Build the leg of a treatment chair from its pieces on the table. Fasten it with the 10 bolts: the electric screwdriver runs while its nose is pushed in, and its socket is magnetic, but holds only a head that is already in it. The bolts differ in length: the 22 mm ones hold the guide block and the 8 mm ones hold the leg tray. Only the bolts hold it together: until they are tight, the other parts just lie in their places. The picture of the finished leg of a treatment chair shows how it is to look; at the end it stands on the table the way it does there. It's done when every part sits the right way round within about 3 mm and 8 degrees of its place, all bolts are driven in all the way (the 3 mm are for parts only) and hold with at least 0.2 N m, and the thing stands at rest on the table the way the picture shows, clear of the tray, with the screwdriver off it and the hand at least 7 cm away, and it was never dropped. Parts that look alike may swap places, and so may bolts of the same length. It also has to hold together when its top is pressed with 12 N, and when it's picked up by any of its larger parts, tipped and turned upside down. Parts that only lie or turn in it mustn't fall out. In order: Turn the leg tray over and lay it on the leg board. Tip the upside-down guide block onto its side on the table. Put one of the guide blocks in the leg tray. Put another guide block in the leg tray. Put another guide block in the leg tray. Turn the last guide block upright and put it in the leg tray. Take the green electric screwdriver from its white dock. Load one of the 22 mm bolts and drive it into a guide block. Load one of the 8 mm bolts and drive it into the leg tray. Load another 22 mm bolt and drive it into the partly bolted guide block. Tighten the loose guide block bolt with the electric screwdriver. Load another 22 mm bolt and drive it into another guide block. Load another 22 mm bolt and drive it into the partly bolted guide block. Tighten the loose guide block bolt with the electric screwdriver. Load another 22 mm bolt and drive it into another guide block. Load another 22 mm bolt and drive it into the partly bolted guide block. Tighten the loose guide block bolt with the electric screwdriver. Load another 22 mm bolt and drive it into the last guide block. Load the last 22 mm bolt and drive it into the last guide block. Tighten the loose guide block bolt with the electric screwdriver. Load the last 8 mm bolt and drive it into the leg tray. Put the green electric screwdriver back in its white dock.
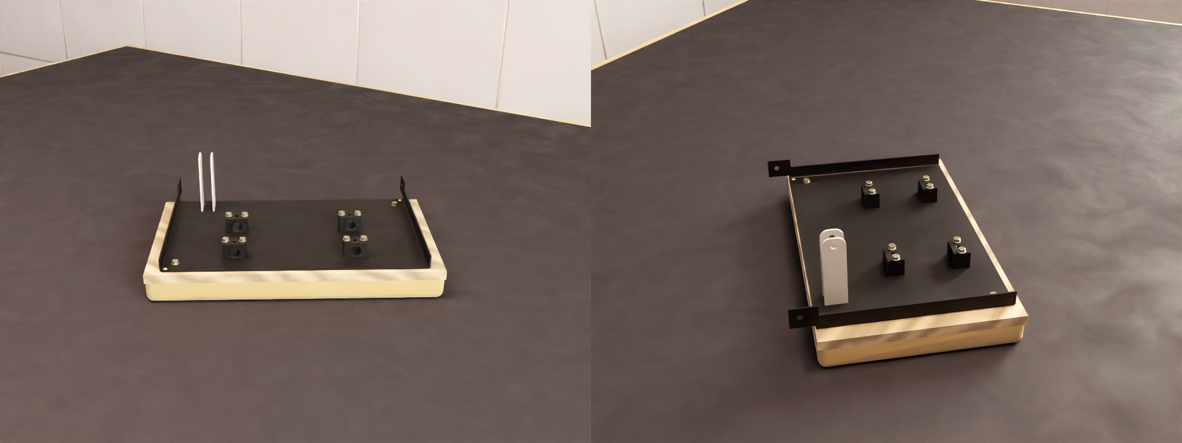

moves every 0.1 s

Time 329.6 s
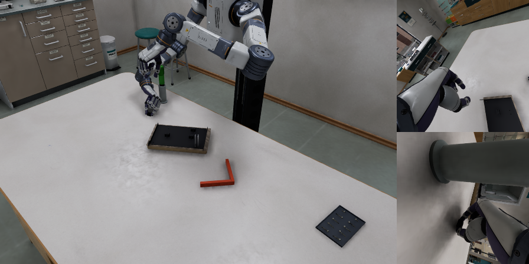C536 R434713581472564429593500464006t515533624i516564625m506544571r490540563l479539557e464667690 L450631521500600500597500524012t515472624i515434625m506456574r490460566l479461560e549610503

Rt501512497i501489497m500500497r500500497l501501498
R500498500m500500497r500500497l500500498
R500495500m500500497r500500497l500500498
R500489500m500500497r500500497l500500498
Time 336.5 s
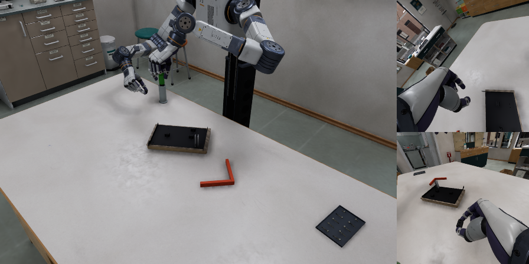C536 R429684587564576492490498400006t515533624i516563625m507545562r490543556l478542550e434661688 L462631517500600500591500542012t515472624i515434625m506456574r490460566l479461560e563610518

B510456568
B507459563
B505466553
B502475539
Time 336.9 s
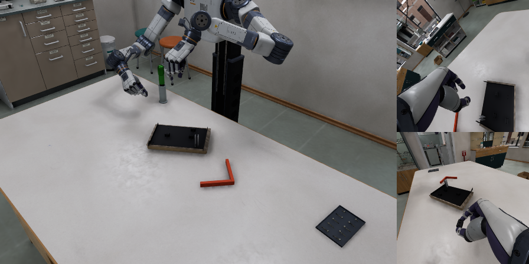C536 R431684581565576504509498400006t515533624i516563625m507545562r490543556l478542550e417661681 L476631519500600500582500558012t515472624i515434625m506456574r490460566l479461560e575610538

R500500499 B500486522
hold
hold
hold
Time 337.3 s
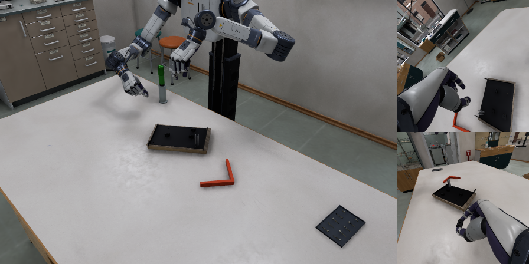C536 R432684580564576507513498401006t515533624i516563625m507545562r490543556l478542550e414661679 L480631520500600500579500561012t515472624i515434625m506456574r490460566l479461560e577610543

hold
hold
hold
hold
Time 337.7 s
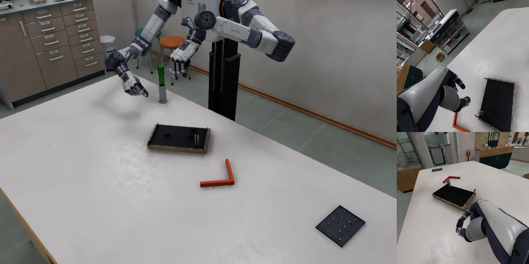C536 R431684580564576507513498401006t515533624i516563625m507545562r490543556l478542550e414661679 L480631520500600500579500561012t515472624i515434625m506456574r490460566l479461560e577610543

hold
hold
hold
hold
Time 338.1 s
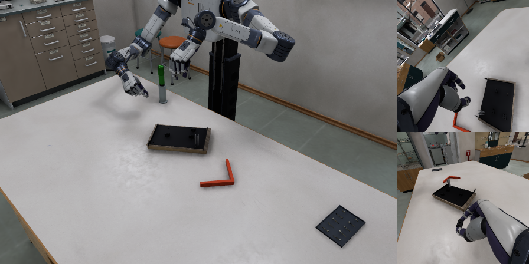C536 R431684580564576507513498401006t515533624i516563625m507545562r490543556l478542550e414661679 L480631520500600500579500561012t515472624i515434625m506456574r490460566l479461560e577610543

hold
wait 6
R500504500
R500512500
R500523501
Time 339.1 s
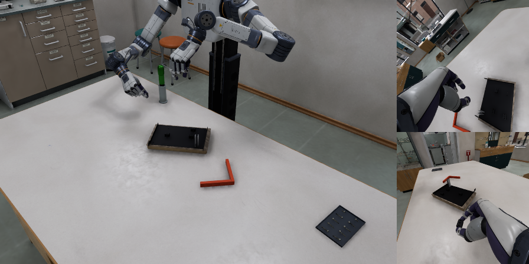C536 R431686580564576507513498401006t515533624i516563625m507545562r490543556l478542550e414661679 L480631520500600500579500561012t515472624i515434625m506456574r490460566l479461560e577610543

R500532501
R499535501i501488496
R500534501
R500530501
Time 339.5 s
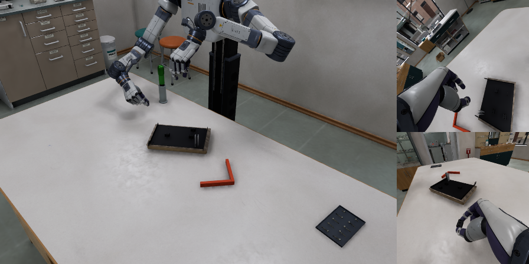C536 R431697581565576507513498401006t515533625i515563625m507545562r490543556l478542550e417663679 L480631520500600500579500561012t515472624i515434625m506456574r490460566l479461560e577610543

R500529500
R500525500i502489497
R500520500
R500513500
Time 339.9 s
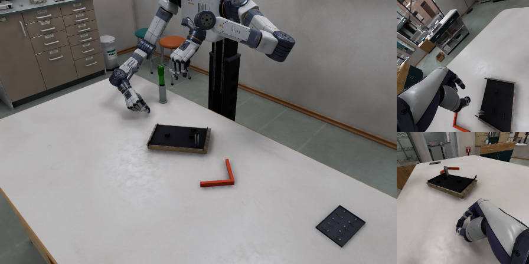C536 R431708581565576507513498401006t515533625i515563625m507545562r490543556l478542550e420665678 L480631520500600500579500561012t515472624i515434625m506456574r490460566l479461560e577610543

hold
hold
hold
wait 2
R500501500
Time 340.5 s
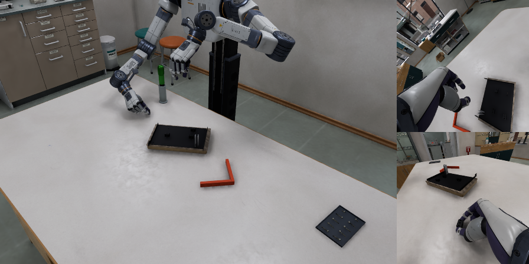C536 R431710581564576507513498401006t515533625i516563625m507545562r490543556l478542550e420665678 L480631520500600500579500561012t515472624i515434625m506456574r490460566l479461560e577610543

R500503500
R500505500
R500505499
R499504499
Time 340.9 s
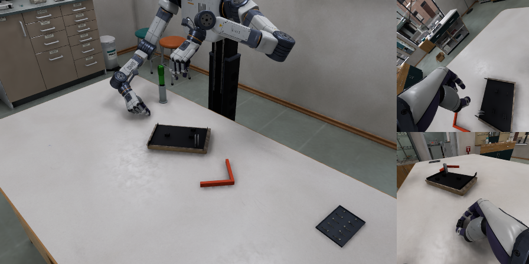C536 R431712581564576507513498401006t515533625i516563625m507545562r490543556l478542550e421665677 L480631520500600500579500561012t515472624i515434625m506456574r490460566l479461560e577610543

R499503500
R500502500
R501502500
R501502500
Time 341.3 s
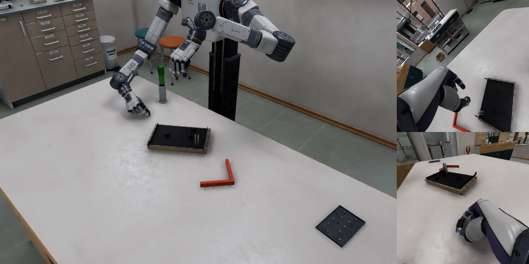C536 R431712580564576507513498401006t515533625i516563625m507545562r490543556l478542550e421665677 L480631520500600500579500561012t515472624i515434625m506456574r490460566l479461560e577610543

R500500500
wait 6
Rt501506498i501494498
Rt499500500i500499500
Rt500498500i500502500
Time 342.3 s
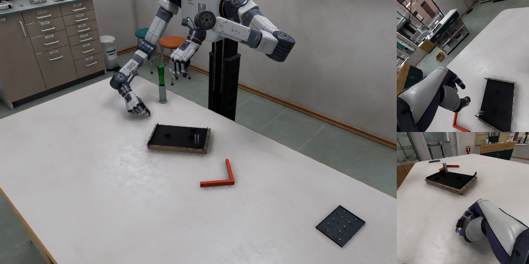C536 R431712580564576507513498401007t516532625i516564625m507545562r490543556l478542550e421665677 L480631520500600500579500561012t515472624i515434625m506456574r490460566l479461560e577610543

Rt500496500i500504500
Rt500491500i500507500m500499503r500499502l500499501
Rt500491500m500499506r500497504l501497503
Rt499494500i499502500r500499505l500498504
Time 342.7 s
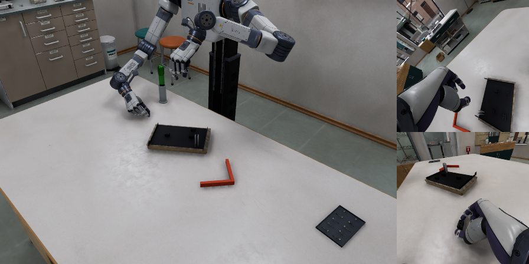C536 R431712580564576507513498401017t516525625i515570626m507544565r490542558l478541552e421665677 L480631520500600500579500561012t515472624i515434625m506456574r490460566l479461560e577610543

Rm500500506r500499503l501498506
Ri500498500m500500506r500501504
Rl500500504
Rm500500503r500501503l500500502
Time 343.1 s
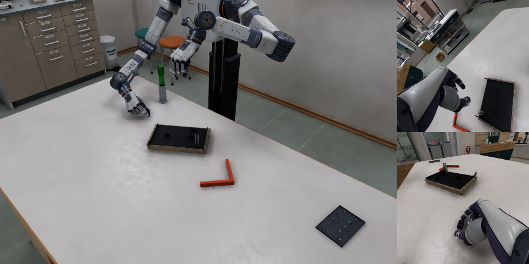C536 R431712580564576507513498401019t515523625i515570626m507544573r490542563l479539558e421665677 L480631520500600500579500561012t515472624i515434625m506456574r490460566l479461560e577610543

Rt499500500r500500502l500500502
hold
Rt499501499r500499501
Rm499500501r500499501
hold
Rt500501500r500499501
hold
hold
Rt500500501
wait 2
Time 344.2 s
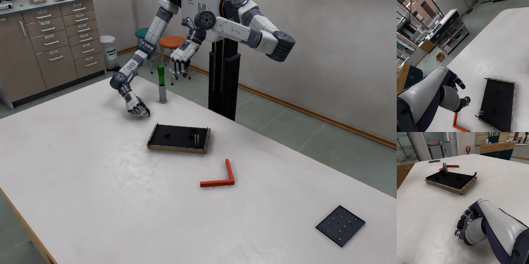C536 R431712580564576507513498401017t515525625i515569626m506544574r490540566l479539559e421665677 L480631520500600500579500561012t515472624i515434625m506456574r490460566l479461560e577610543

hold
hold
hold
hold
hold
hold
hold
Rt500499499
hold
hold
hold
Rt500500501
hold
hold
hold
hold
hold
hold
hold
hold
hold
Rt499500499
hold
hold
hold
hold
Rt499501500
hold
hold
Rt500500501
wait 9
Rt500499500
hold
hold
hold
Rt499499499
hold
hold
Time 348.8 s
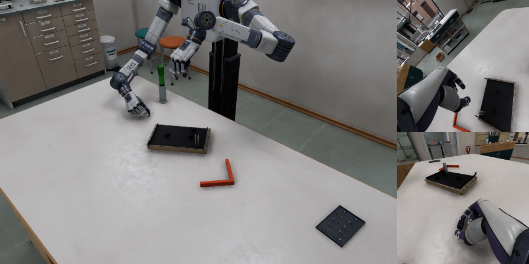C536 R431712581564576507513498401017t515524624i515569626m506544574r490540566l479539559e421665677 L480631520500600500579500561012t515472624i515434625m506456574r490460566l479461560e577610543

Rt499499500
hold
hold
hold
Rt500499501
hold
hold
hold
hold
hold
hold
Rt499500500
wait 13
R500499500t500501499 L498502502500502500500t500506500i499494500
R498496500 L494507507500507500500
R496490499 L488515515500514500500
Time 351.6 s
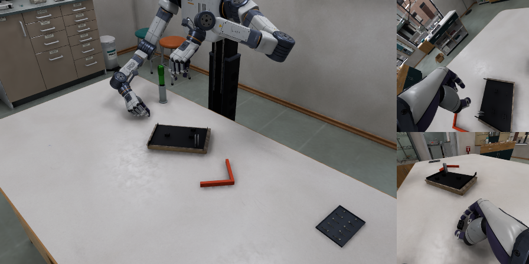C536 R431712581564576507513498401016t515525624i515569626m506544574r490540566l479539559e421665677 L479632521500600500581500558018t515476624i515430625m506456574r490460566l479461560e577611543

R494480499 L482523523500522500500
R492470499t500499501 L478529529500528500500
R490459501 L476532531500531500500
R487453504500502502500 L475532531500532500500
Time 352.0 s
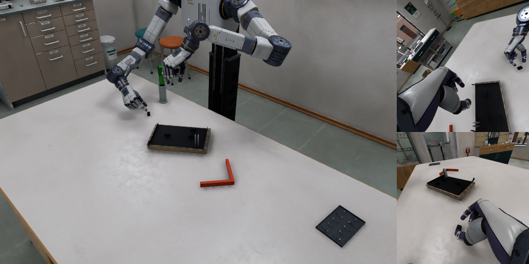C536 R428701580564576506513498401017t515524624i515569626m506544574r490540566l479539559e417663678 L471642531500600500596500528020t515478624i515428625m506456574r490460566l479461560e574616543

R481452511501505505500 L475532532500532500500
R474455518502508508500 L476531533500531501500
R469458523503510510500 L476531533500531501500
R467460525503511511500 L475531532500531500500
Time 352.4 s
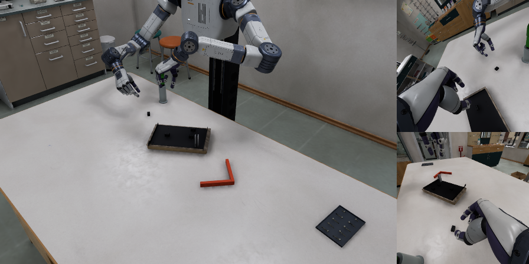C536 R420685585558581503505500400017t515524625i515569626m506544574r490540566l479539559e409659687 L463653542500600500600500491020t515478624i515428625m506456574r490460566l479461560e565623543

R467461525503511512500 L475531531500531500500
R466461525503511512500 L476532531500531500500
R466462525503512512500 L477532531500531500500
R465462526503512512500 L476532532500532500500
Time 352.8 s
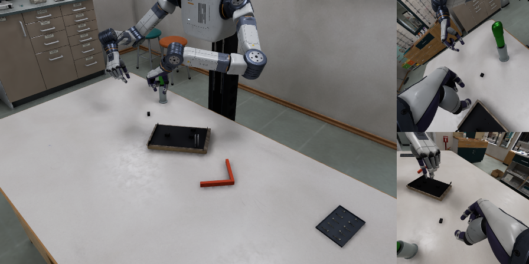C536 R407671595544590498489504401017t515524625i515569626m506544574r490540566l479539559e401652697 L453665554500600500587500451020t515478624i515428625m506456574r490460566l479461560e551631544

R466462526503512512500 L476531532500531500500
R466461525504511512500 L475530532500531501500
R466462524504511512500 L475531531500531501500
R466461524503512512500 L474531531500531500500
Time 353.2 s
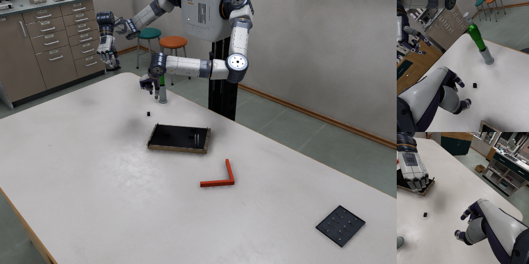C536 R391654606527596497471505404017t515524625i515569626m506544574r490540566l479539559e394643704 L443679568500600500555500416020t515478624i515428625m506456574r490460566l479461560e534637548

R466462525503512512500 L475531531500531500500e449505517
R466462525503512512500 L478530528499528500500
R466463525503512512500 L484531521499521500500
R470465523503511512500 L489532514500514500500
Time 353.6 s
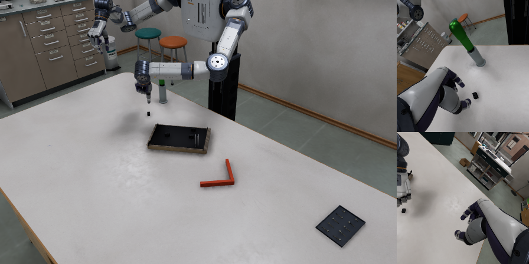C536 R379641614512599497457503410017t515524625i515569626m506544574r490540566l479539559e389634709 L435690578500600500523500403020t515478624i515428625m506456574r490460566l479461560e516639555

R475471518503509510500 L496533507
R483480512502506507500 L499530502500502501500
R491490506 L501524499
L500517499
